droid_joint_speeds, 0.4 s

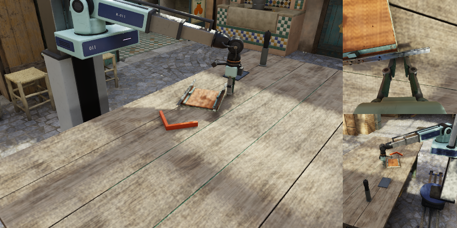R joints -31 77 127 127 0 -78 15, 643 358 26, -1 0 -100, -28 96 0, 21. Torso joints 680. Base. Camera 1292 -750 610, -60 63 -50, 73 68 0

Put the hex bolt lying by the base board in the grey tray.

[0.00, -0.02, 0.002, 0.002, 0.00, 0.02, 0.00, 0.78, 0.000, 0.000, 0.000, 0.000]
